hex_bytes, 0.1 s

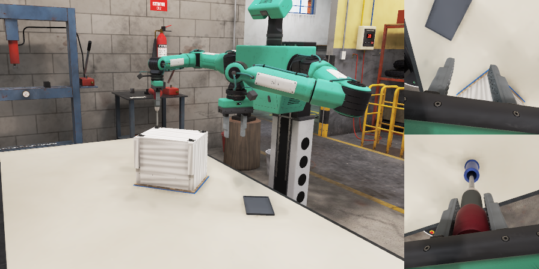R -240 315 1996, 0 100 -1, -30 1 96, 36. L 117 296 1234, 0 100 -1, -95 0 -32, 50. Base. Camera 559, 0 24 97, 100 -2 0

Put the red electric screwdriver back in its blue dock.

8027FE810800800800C1C8008008008008008008C6800800800
